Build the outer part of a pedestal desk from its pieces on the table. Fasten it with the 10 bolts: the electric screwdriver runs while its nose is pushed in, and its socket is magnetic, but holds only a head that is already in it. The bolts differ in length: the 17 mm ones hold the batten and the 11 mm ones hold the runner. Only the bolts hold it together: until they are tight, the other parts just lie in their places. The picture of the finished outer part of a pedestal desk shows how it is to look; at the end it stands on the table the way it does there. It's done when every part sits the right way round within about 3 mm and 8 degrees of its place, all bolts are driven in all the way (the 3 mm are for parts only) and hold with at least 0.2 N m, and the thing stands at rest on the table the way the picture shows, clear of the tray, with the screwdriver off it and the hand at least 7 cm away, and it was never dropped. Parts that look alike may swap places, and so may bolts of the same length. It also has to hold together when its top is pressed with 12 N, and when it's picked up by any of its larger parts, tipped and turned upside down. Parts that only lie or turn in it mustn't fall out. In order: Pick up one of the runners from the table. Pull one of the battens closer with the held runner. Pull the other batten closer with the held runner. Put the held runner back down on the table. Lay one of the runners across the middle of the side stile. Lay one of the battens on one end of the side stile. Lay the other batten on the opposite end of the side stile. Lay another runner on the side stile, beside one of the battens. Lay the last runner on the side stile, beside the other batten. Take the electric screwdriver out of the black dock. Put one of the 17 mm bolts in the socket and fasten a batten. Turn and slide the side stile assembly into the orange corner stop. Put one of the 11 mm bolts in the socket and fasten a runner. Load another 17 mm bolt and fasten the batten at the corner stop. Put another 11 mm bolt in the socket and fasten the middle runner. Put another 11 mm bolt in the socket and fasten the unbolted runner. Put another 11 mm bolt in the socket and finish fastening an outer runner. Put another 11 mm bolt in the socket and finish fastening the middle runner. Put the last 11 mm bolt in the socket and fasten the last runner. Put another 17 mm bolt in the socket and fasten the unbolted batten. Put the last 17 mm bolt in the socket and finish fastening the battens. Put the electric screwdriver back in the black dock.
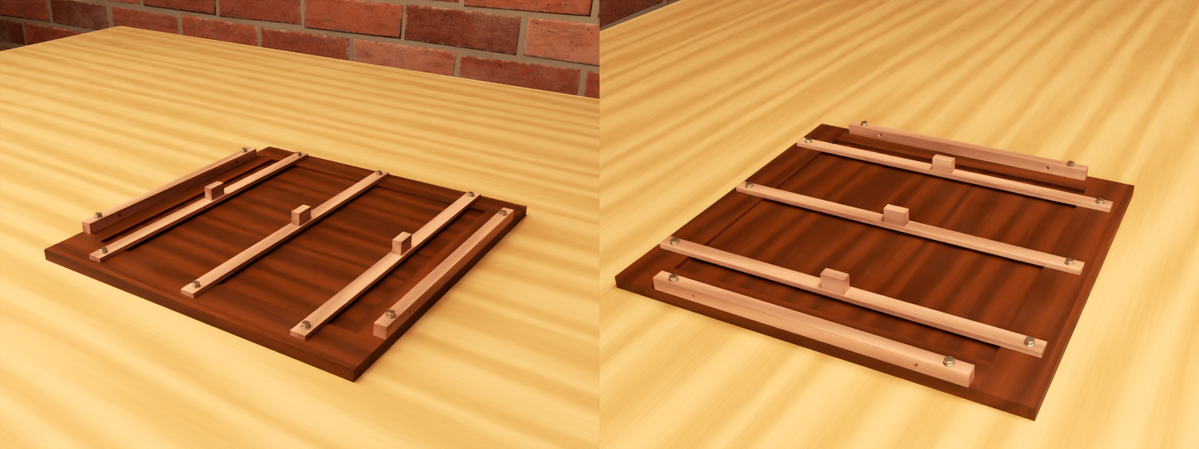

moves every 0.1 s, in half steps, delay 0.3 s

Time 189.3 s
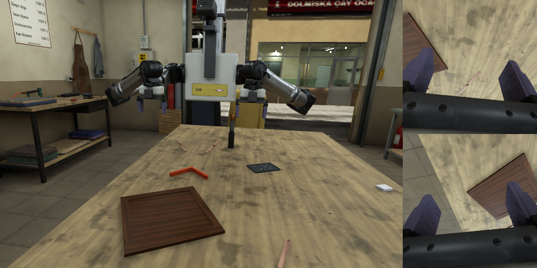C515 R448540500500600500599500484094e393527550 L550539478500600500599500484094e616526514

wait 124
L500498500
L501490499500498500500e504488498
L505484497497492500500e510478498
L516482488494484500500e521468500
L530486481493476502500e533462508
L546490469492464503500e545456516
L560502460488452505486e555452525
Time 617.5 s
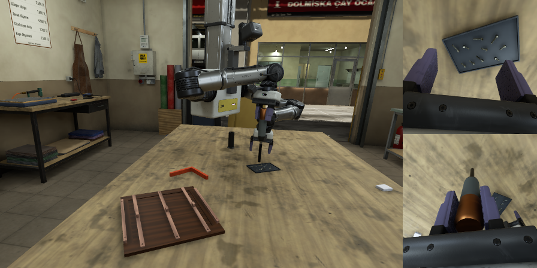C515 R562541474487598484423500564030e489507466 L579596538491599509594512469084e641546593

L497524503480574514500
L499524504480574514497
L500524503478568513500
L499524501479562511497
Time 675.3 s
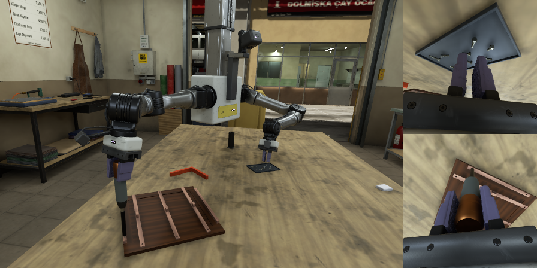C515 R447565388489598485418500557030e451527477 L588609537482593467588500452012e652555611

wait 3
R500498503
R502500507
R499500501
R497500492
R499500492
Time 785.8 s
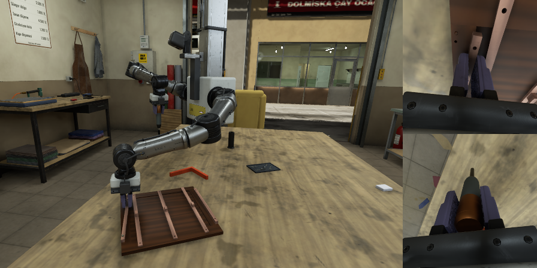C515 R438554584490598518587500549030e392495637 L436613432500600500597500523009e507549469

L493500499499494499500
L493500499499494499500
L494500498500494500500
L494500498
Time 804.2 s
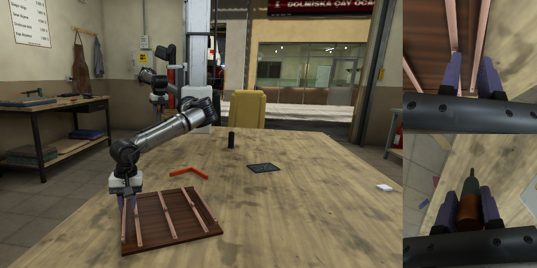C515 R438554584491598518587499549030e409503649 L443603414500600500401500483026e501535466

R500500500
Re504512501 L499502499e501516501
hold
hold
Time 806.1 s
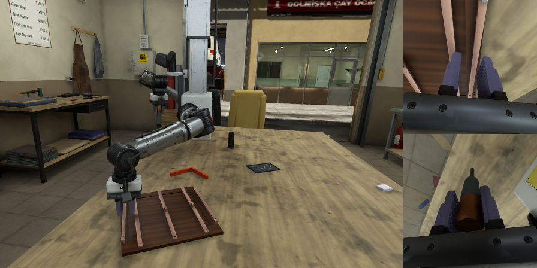C515 R439554584491598518587499549030e410508650 L444604404500600501401500483026e494546465

L505502467
L503502481
hold
hold
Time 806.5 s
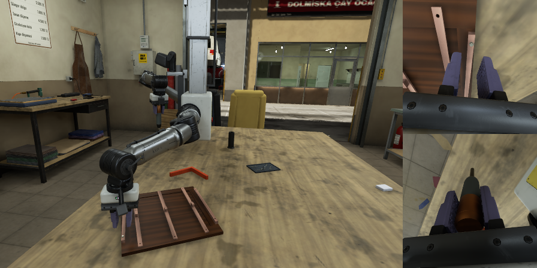C515 R438554584491598518587499549030e411508650 L446603392500600501401500483026e481552464

hold
hold
hold
hold
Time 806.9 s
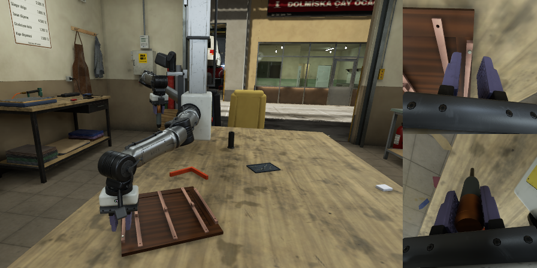C515 R439554584491598518587499549030e410508650 L446604390500600500401500483026e480552464

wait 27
L500502500500500500497
L500506500500500500496
L500514500500500500509
L500522500500500500509
L500526500500500500497
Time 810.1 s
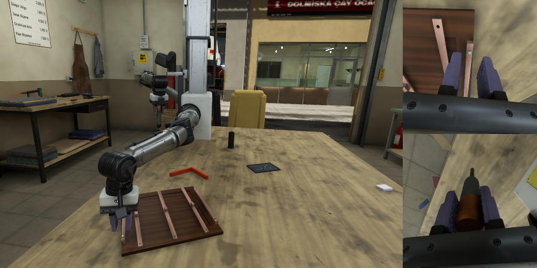C515 R439554584491598518587499549030e410508650 L446604390500600500402500483025e480552464

L500522500
L500516500500500500497
L501508499500500500497
L501502499500500500497
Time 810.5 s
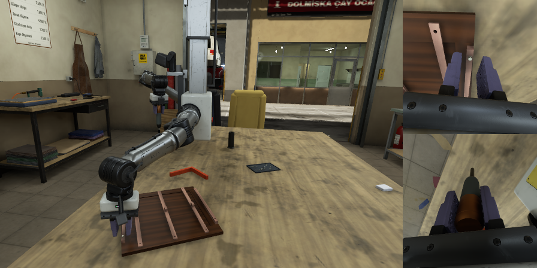C515 R439554584491598518587499549030e410508650 L446609390500600500401500483021e479553464

L500498500500500500497
hold
hold
hold
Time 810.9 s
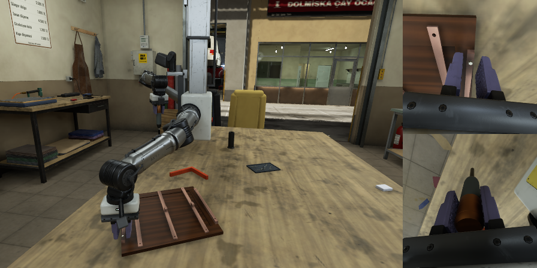C515 R439554584491598518587499549030e410508650 L446610390500600500401500483022e479554464

hold
L500500500500500500497
hold
hold
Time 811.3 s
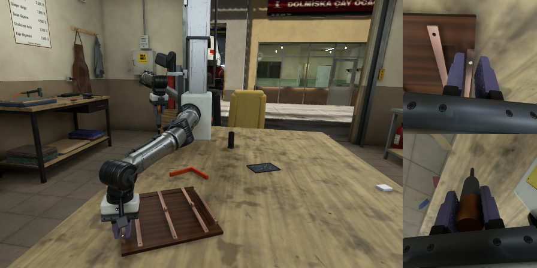C515 R439554584491598518587499549030e410508650 L446610390500600500401500483019e479554464

L500500500500500500496
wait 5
L499500499500500500504
hold
hold
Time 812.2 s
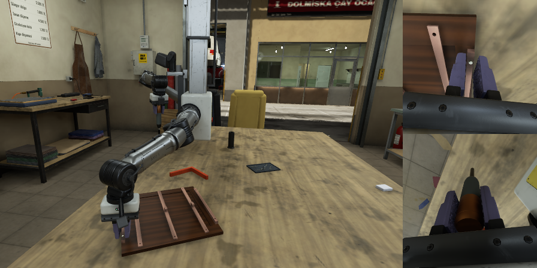C515 R439554584491598518587499549030e410508650 L447610390500600500401500483015e479554464

hold
L500500500500500500497
hold
hold
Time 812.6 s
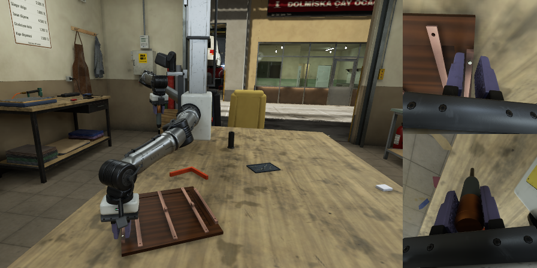C515 R439554584491598518587499549030e410508650 L446610390500600500401500483019e478554464

L500500500500500500509
hold
hold
hold
L500500500500500500497
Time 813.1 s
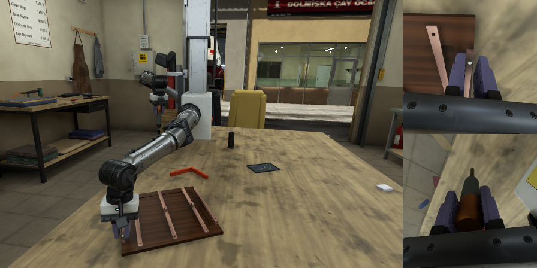C515 R439554584491598518587499549030e410508650 L446610390500600500401500483016e479554464

hold
hold
L500500500500500500496
hold
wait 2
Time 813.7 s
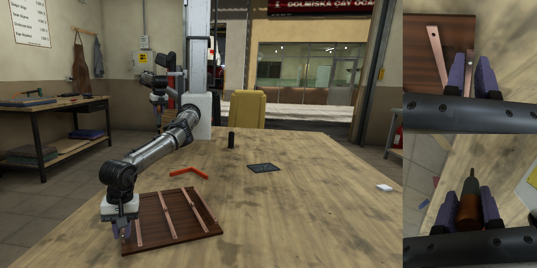C515 R439554584491598518587499549030e410508650 L446610390500600500401500483014e479554464

hold
L500500500500500500505
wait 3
L500500500500500500497
hold
L500502500
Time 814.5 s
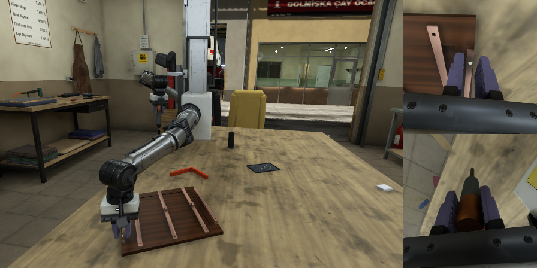C515 R439554584491598518587499549030e410508650 L446610390500600500401500483019e479554464

L500506500500500500496
L499508499
L499508499500500500497
L499506499
hold
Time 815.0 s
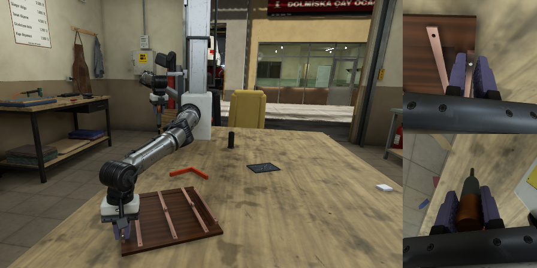C515 R439554584491598518587499549030e410508650 L446611390500600500401500483015e478554464

hold
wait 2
L500500500500500500497
hold
L500500500500500500507
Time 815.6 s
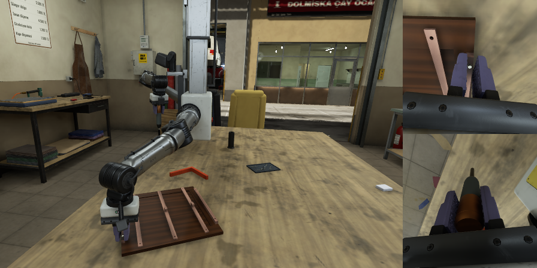C515 R439554584491598518587499549030e410508650 L446612390500600500401500483012e478555464

hold
hold
L500500500500500500497
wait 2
L500500500500500500507
L500500500500500500507
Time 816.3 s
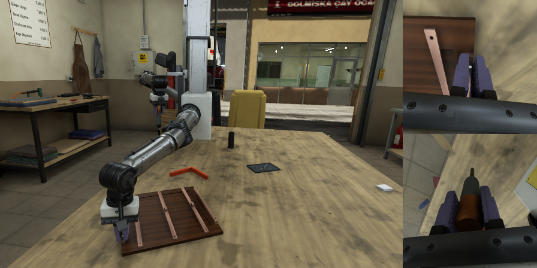C515 R439554584491598518587499549030e410508650 L446612390500600500401500483008e478555464

hold
hold
hold
hold
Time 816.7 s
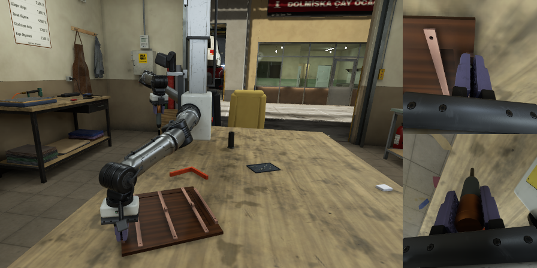C515 R439554584491598518587499549030e410508650 L446612390500600500402500483005e478555464

hold
hold
hold
hold
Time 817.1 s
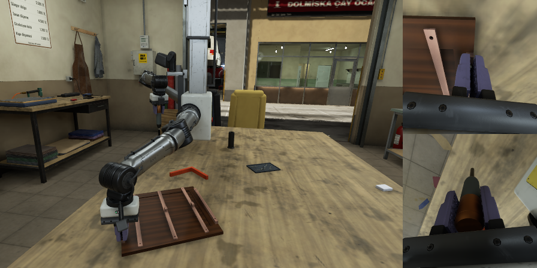C515 R439554584491598518587499549030e410508650 L446612390500600500402500483005e478555464

hold
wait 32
L500500500500490500500
L500500500500476500500
L500500500500458500500
